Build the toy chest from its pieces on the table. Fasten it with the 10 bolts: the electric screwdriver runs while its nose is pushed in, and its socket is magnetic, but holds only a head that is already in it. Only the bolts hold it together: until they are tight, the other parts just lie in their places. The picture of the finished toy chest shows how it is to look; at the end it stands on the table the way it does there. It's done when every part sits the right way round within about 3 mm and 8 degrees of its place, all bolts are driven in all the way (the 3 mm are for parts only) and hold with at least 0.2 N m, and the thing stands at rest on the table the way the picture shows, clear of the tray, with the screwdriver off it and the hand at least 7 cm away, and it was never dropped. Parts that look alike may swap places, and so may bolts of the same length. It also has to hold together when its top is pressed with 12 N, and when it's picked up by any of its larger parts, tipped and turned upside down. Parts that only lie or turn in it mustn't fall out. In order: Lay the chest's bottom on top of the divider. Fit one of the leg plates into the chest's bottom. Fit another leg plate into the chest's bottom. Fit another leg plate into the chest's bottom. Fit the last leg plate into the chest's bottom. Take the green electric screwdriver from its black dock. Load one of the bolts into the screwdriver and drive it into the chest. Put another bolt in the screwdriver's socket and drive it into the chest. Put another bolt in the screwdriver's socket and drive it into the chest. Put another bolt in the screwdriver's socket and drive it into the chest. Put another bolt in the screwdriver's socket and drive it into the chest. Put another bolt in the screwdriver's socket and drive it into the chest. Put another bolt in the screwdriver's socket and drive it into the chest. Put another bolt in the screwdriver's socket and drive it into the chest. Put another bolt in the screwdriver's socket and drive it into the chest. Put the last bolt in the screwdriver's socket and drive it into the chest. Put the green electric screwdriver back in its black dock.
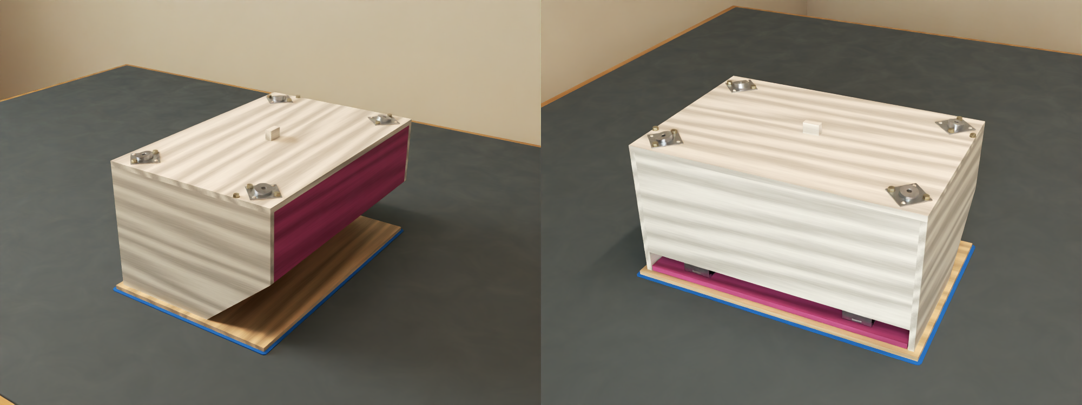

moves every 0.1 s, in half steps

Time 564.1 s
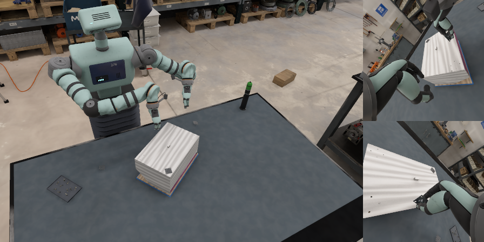C543 R483730482496599512524512404000t513535603i514546604m506537553e405696476 L520720514499600501491499600012t514478591i515443592m505464562e522720593

B500550500
B500541500
B500530500
B500517500
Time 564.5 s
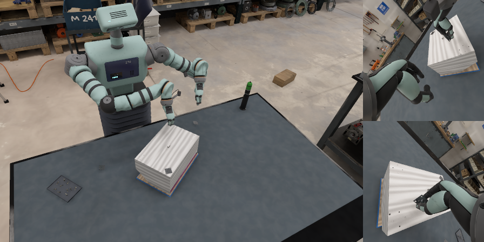C543 R499730489496599512524512404000t514535603i514546604m506537553e421696483 L535720521499600501491499600012t514478591i515443592m505464562e538720601

hold
R490496496
hold
hold
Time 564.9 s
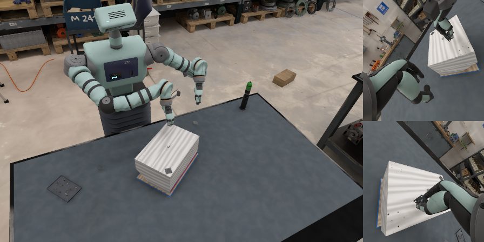C543 R497730488497599512524513404000t514535603i514546604m506537553e422696483 L533719520500600502491498600012t514478591i515443592m505464562e540720601

hold
hold
hold
hold
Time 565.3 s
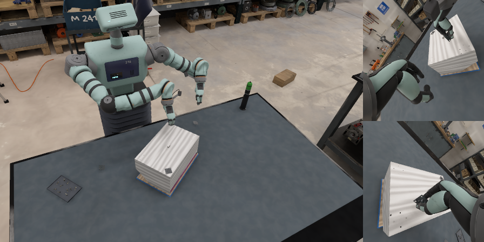C543 R499730489496599512524512404000t514535603i514546604m506537553e422696484 L535720521499600501491499600012t514478591i515443592m505464562e540720601

hold
hold
hold
hold
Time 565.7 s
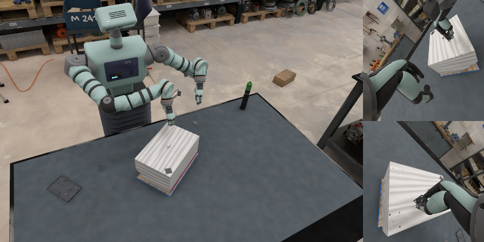C543 R498730489497599512524512404000t514535603i514546604m506537553e422696484 L534719521499600501491499600012t514478591i515443592m505464562e539720601

R498498502
R496506502
R496518502
R496528504
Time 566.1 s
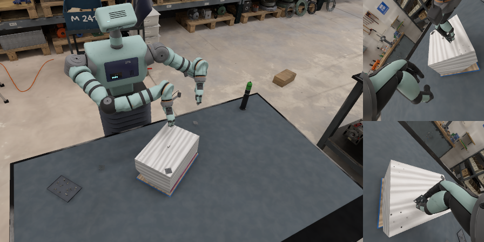C543 R498734489497599512524512404000t514535603i514546604m506537553e422697484 L534719521500600501491499600012t514478591i515443592m505464562e539720601

R496534504
R498534504
R498530504
R498520502
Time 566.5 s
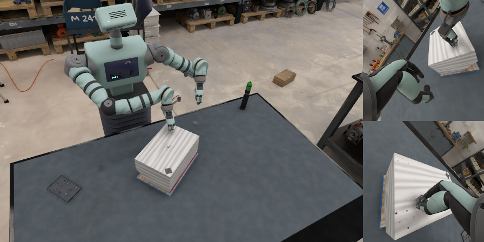C543 R498741490496599512524512404000t514535603i514546604m506537553e422702486 L534719521499600501491499600012t514478591i515443592m505464562e539720601

R496510500t502508497i501491497
Rt502507498i501493498
Rt501504498i500495498
R498494500t500501499i500499499
